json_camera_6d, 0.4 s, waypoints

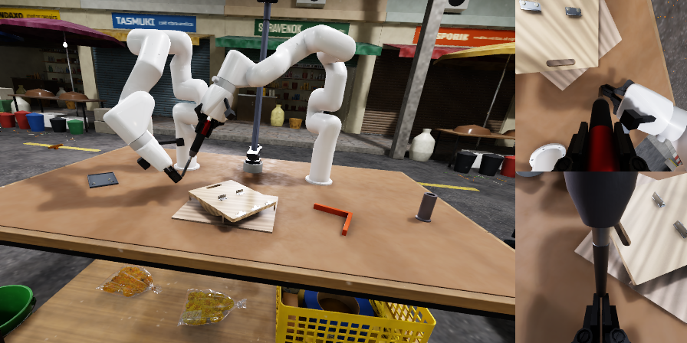R -297 14 856, 50 71 50, 42 31 -85, 2. L -188 -151 847, -45 89 10, -60 -22 -77, 30. Camera 391, 7 -95 -32
{"right": {"position": [-0.297, 0.014, 0.856], "rotation": [0.761, -0.634, 0.139, 0.416, 0.313, -0.854], "gripper": 0.002}, "left": {"position": [-0.188, -0.151, 0.847], "rotation": [0.661, 0.406, -0.631, -0.600, -0.218, -0.770], "gripper": 0.030}}

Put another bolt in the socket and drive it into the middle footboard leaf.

{"right": {"position": [-0.297, 0.014, 0.855], "rotation": [0.761, -0.634, 0.138, 0.416, 0.313, -0.854], "gripper": 0.000}, "left": {"position": [-0.188, -0.152, 0.847], "rotation": [0.816, 0.444, -0.369, -0.369, -0.091, -0.925], "gripper": 0.015}}
